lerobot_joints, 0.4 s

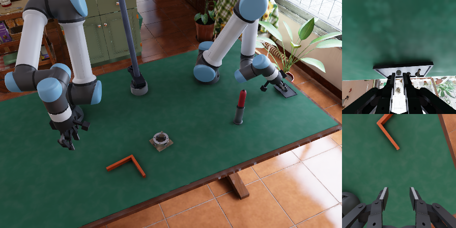R joints -18 -17 126 109 90 -78, 430 -400 962, 1 0 -100, 87 -50 0, 46. L joints -55 27 149 214 105 -161, 370 743 794, 13 64 -75, -98 19 0, 16. Camera 1264 -282 1825, -66 25 -71, 38 92 -4
{"right_j1.pos": -18.0, "right_j2.pos": -17.3, "right_j3.pos": 126.2, "right_j4.pos": 109.0, "right_j5.pos": 89.9, "right_j6.pos": -78.0, "right_grip.pos": 54, "left_j1.pos": -54.9, "left_j2.pos": 26.8, "left_j3.pos": 149.1, "left_j4.pos": 214.2, "left_j5.pos": 105.3, "left_j6.pos": -161.3, "left_grip.pos": 19}

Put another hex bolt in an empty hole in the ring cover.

{"right_j1.pos": -18.1, "right_j2.pos": -17.3, "right_j3.pos": 126.2, "right_j4.pos": 109.0, "right_j5.pos": 89.9, "right_j6.pos": -78.0, "right_grip.pos": 54, "left_j1.pos": -55.0, "left_j2.pos": 27.4, "left_j3.pos": 149.1, "left_j4.pos": 214.8, "left_j5.pos": 105.3, "left_j6.pos": -161.4, "left_grip.pos": 19}
